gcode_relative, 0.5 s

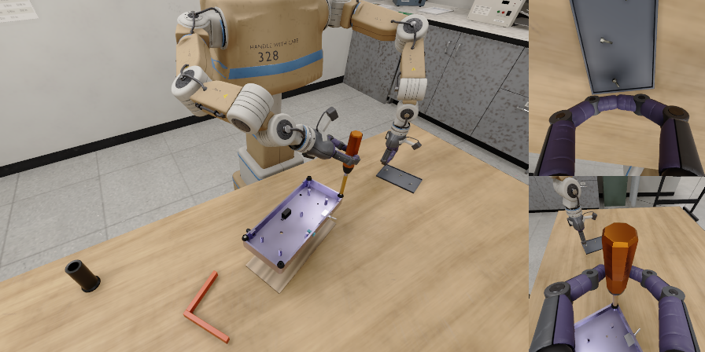R 549 -80 304, 15 86 -48, 99 -17 0, 22, tips 0 -19 145, 0 19 146. L 442 285 39, 0 0 -100, 26 -97 0, 0, tips 0 5 130, 0 -4 130. Base. Camera 911 -528 717, -65 35 -68, 49 87 -2

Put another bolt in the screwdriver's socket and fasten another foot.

T1 G91 G1 X0.1 Y-0.3 Z-3.3 A0.0 B0.0 C0.0 S7.1
T2 G91 G1 X0.0 Y0.0 Z0.0 A0.0 B0.0 C0.0 S0.2
